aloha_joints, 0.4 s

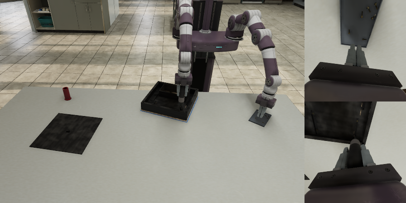R joints 1 38 47 50 0 44 0, 538 -195 180, 1 0 -100, 0 100 0, 35. L joints 13 66 38 35 8 38 -59, 563 286 60, 8 -7 -99, 63 77 0, 6. Torso joints 809. Base. Camera 1650 -311 877, -82 -4 -56, -6 100 0
[0.229, 1.148, 0.662, 0.616, 0.138, 0.657, -1.021, 0.06, 0.013, 0.669, 0.822, 0.878, 0.002, 0.765, -0.008, 0.37, 0.809, 0.000, 0.000, 0.000]

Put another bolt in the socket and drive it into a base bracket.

[0.229, 1.169, 0.656, 0.605, 0.139, 0.654, -1.022, 0.09, 0.014, 0.557, 0.788, 0.936, 0.001, 0.854, -0.008, 0.26, 0.815, 0.000, 0.000, 0.000]
